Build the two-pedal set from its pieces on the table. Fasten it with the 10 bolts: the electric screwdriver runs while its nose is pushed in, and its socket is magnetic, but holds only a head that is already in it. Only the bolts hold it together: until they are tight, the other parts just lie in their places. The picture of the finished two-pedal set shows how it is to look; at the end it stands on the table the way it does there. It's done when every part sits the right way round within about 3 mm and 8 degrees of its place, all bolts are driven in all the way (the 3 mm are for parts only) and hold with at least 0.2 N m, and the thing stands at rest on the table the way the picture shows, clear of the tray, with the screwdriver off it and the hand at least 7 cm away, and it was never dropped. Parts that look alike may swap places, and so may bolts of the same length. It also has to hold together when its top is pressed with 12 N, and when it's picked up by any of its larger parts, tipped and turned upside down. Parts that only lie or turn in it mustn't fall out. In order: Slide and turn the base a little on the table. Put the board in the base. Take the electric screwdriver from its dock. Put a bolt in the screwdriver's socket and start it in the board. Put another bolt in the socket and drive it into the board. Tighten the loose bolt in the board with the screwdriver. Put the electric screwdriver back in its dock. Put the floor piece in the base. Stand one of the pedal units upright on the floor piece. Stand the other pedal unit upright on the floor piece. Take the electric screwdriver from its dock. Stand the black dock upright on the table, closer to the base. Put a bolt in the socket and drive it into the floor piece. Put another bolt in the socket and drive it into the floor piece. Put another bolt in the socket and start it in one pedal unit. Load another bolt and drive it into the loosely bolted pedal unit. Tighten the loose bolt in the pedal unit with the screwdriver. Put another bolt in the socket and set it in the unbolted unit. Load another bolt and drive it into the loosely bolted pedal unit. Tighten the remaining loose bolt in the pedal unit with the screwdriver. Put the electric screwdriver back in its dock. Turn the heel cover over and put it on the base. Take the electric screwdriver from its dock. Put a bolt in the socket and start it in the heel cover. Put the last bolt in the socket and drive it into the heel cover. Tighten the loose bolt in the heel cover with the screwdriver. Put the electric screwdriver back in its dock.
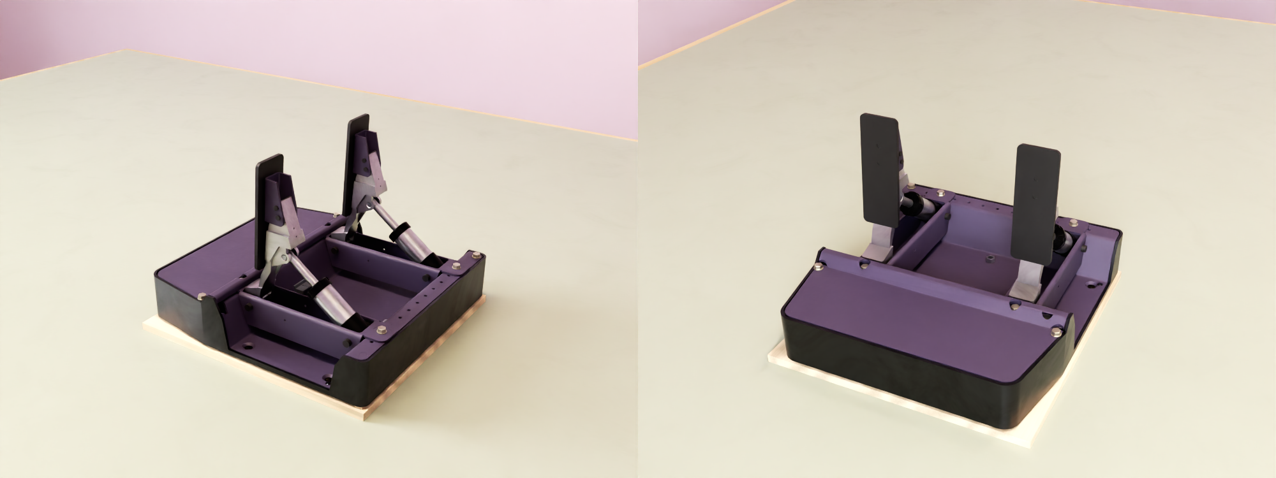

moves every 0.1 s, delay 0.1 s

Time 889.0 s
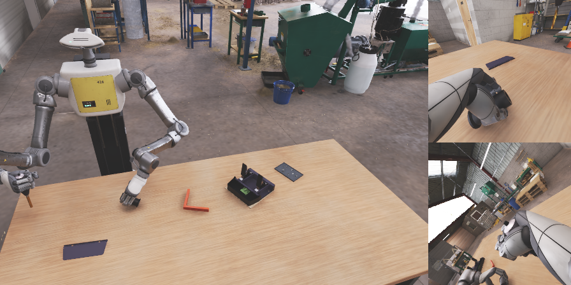C536 R324704468590506543543500410000t522561616i521538577m506537576r490533570e268743548 L395769500451587507515500599030t515471634i524425635m506425635r489425632e451734606

L507488500501500513500t503468487
L506489500501500512500t503468487
L504491501501500507500t503467488
Lt503467488
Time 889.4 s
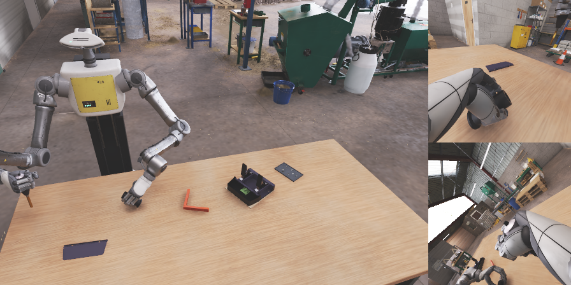C536 R324704467590506543543500410000t522561616i521538577m506537576r490533570e268743548 L398767499435576509514501599030t515471634i524425635m506425635r489425632e453732607

L499494502500500500500t503467488
L499494501t503467488
Lt503467488
Rm501510487 Lt503467487
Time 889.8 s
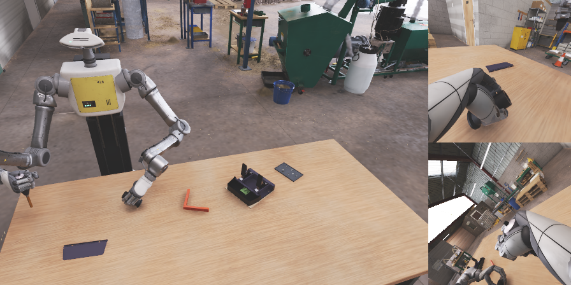C536 R324704468590506543543500410000t522561616i521538577m506537576r490533570e268743548 L398766499435575509514501599030t515471634i524425635m506425635r489425632e454732607

Lt503467487r500506498
L500494502500500501500t503470489i500516495m501506498r500505499
L502494502500500504500t503472490i500515496e500498497
L505493501501500507500t502474491i500514496m500505498e501497496
L506492501501500509500t502475491e501497495
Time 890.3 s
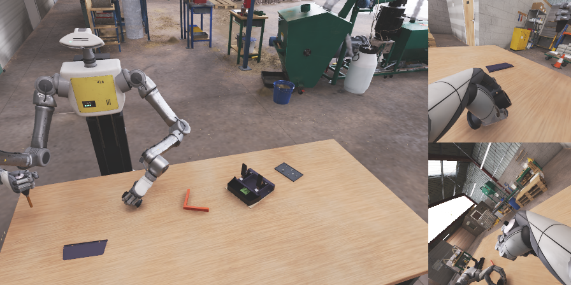C536 R324704468590506543543500410000t522561616i521538577m506537576r490533570e268743548 L398766499431572509514501599030t515472634i524425635m507425635r489426632e454732607

Rm500510487 L506493501501500509500t502475492i499513496
L505495501501501508500t502476493i499513497m500504499
L504495501501501506500t502476493i499512497
Lt502476493e499499496
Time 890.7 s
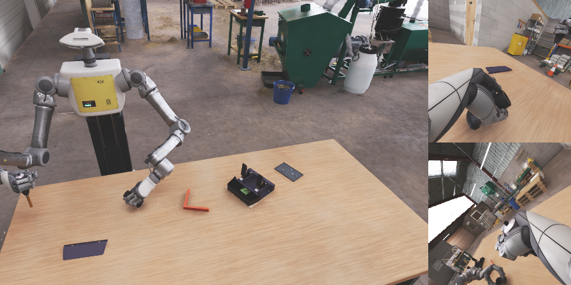C536 R324704468590506543543500410000t522561616i521538577m506537576r490533570e268743548 L400765499423563511514501599031t515472634i524426635m506425634r489426632e454732607

Lt502476493e500499496
Lt502476493r500504499e500499496
Rm499509487 Lt502477493e500499496
Lt502477493e499499496
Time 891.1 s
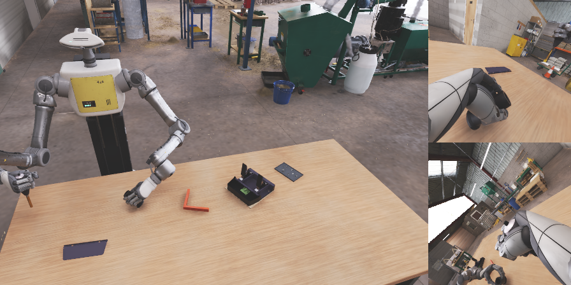C536 R324704468590506543543500410000t522561616i521538577m506537576r490533570e268743548 L400764499422562511514501599031t515472634i524425635m506425635r489426632e454732607

Lt502477493e500498497
Lt502478493i499511497m500503499e500498496
Ri500509485 L502496501501500503500t501480494i500510497e499499496
L505496501501500507500t501482495i500509498m500502499r500503499e497500496
L506496501501500509500t501483495i500508498e496501495
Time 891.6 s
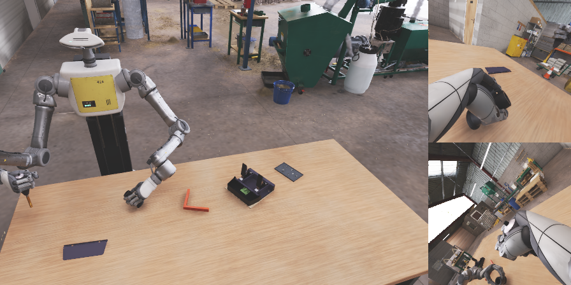C536 R324704468590506543543500410000t522561616i521538577m506537576r490533570e268743548 L401764499420559511514500599031t515472634i524425635m506425635r489426632e453732607

L505496501501500509500t501484495e496501494
L504496501501500506500t501484496
Rm500510487 L502496501500500503500t501484496r500502499
Lt501484496i499507498m501502500
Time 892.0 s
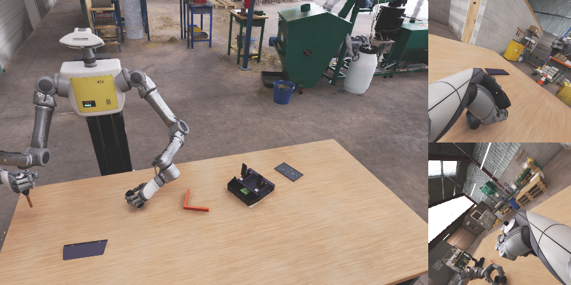C536 R324704468590506543543500410000t522561616i521538577m506537576r490533570e268743548 L403763498414550512514501599031t515473634i524425635m506425634r488426631e452733606

Lt501485496
Lt501485497m500501500
Lt501485497i500507499r500501500
Lt501485496
L501498501501500501500t500487497i500506499
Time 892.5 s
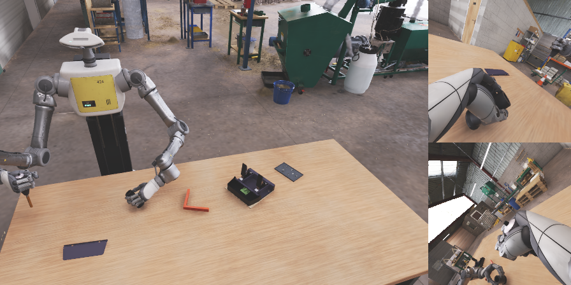C536 R324704468590506543543500410000t522561616i521538577m506537576r490533570e268743548 L402763499414550512514501599031t515472634i524425635m506425635r488425631e452733606

L503498501501500504500t500488497
L504497501500500506500t500489498i500506499
Rm501509486 L504497501500500507500t500490498i500505499
L503497501501500506500t500490498m500501500
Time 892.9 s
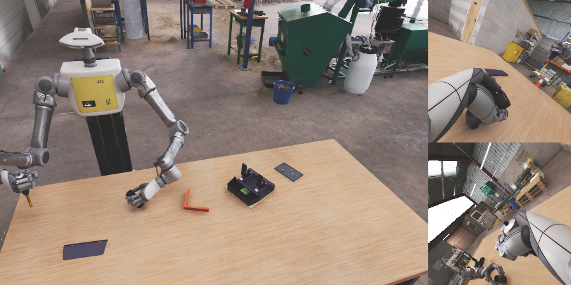C536 R324704468590506543543500410000t522561616i521538577m506537576r490533570e268743548 L403763499412546512514501599032t515472634i524425635m506425635r488425631e451734606

Lt500490498
L500498501500500501500t500491498
Lt500491498
Lt500491498
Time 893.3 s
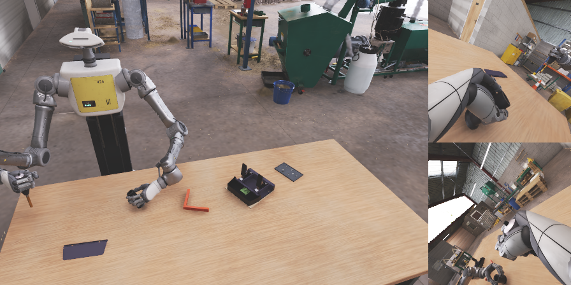C536 R324704468590506543543500410000t522561616i521538577m506537576r490533570e268743548 L404763498409541512514501599032t515472634i524425635m506425635r488425631e450734605

Rr500511486 Lt500491498i500504499
Rm500510487 Lt500491498
L500498501t500492498
L501498501500500502500t500493498m500500499
L503498500500500505500t500494498i500503499
L504498501501500506500t500494499r500501500
